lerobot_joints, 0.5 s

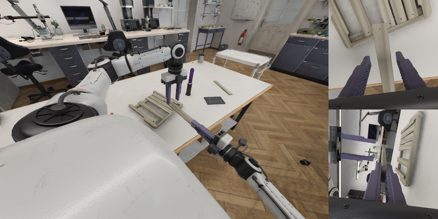R joints 54 1 -87 60 -6 31 -31, 448 278 899, 0 100 0, 0 0 -100, 9. L joints 75 72 -65 92 86 -100 -71, 448 454 942, 0 0 -100, 100 0 0, 54. Torso joints 346. Base. Head 55 42. Camera 118 69 1322, 43 61 -67, 82 -57 0
{"right_j1.pos": 54.1, "right_j2.pos": 0.9, "right_j3.pos": -86.9, "right_j4.pos": 59.9, "right_j5.pos": -6.1, "right_j6.pos": 31.3, "right_j7.pos": -30.8, "right_grip.pos": 7, "left_j1.pos": 74.6, "left_j2.pos": 71.9, "left_j3.pos": -65.0, "left_j4.pos": 92.1, "left_j5.pos": 85.7, "left_j6.pos": -100.4, "left_j7.pos": -71.3, "left_grip.pos": 42, "t1.pos": 345.9, "forward.pos": 0.0, "left.pos": 0.0, "turn_left.pos": 0.0, "pan.pos": 55.1, "tilt.pos": 42.0}

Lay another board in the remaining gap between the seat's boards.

{"right_j1.pos": 54.0, "right_j2.pos": 0.9, "right_j3.pos": -86.8, "right_j4.pos": 59.9, "right_j5.pos": -6.1, "right_j6.pos": 31.4, "right_j7.pos": -30.9, "right_grip.pos": 5, "left_j1.pos": 72.8, "left_j2.pos": 72.0, "left_j3.pos": -65.5, "left_j4.pos": 92.5, "left_j5.pos": 85.3, "left_j6.pos": -98.3, "left_j7.pos": -71.1, "left_grip.pos": 36, "t1.pos": 345.9, "forward.pos": 0.3, "left.pos": 0.0, "turn_left.pos": 0.0, "pan.pos": 55.0, "tilt.pos": 42.0}
